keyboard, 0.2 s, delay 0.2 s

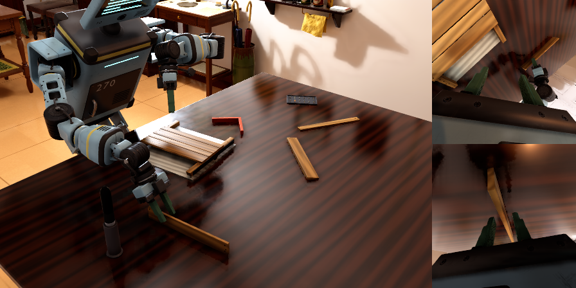R -157 875 1078, 44 85 -30, 55 1 83, 35. L -162 682 1433, 7 87 -50, 12 -50 -86, 63. Base. Camera 920, 0 50 87, 100 0 0

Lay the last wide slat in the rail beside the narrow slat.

R> f1 x6
